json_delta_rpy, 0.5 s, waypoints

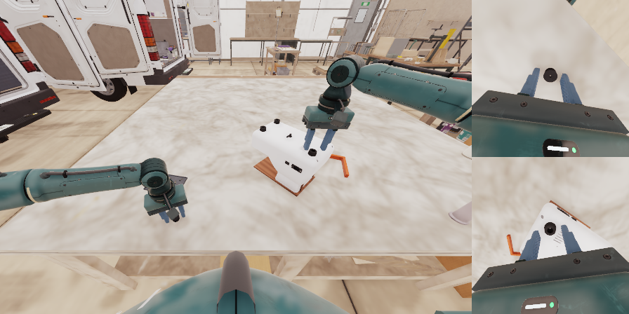R 514 -248 225, 0 0 -100, 3 100 0, 42. L 394 207 19, 0 0 -100, -38 92 0, 42. Base. Head 0 40. Camera 114 0 515, 77 0 -64, 0 -100 0

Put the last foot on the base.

{"right": {"position": {"x": -0.1, "y": 0.0, "z": -0.6}, "rotation": {"roll": 0.0, "pitch": 0.1, "yaw": 0.0}}, "left": {"position": {"x": 0.1, "y": 0.1, "z": 0.2}, "rotation": {"roll": 0.0, "pitch": 0.0, "yaw": 0.3}, "grip": 0.00}, "base": {"forward": 0.0, "left": -0.2, "turn_left": 0.0}}
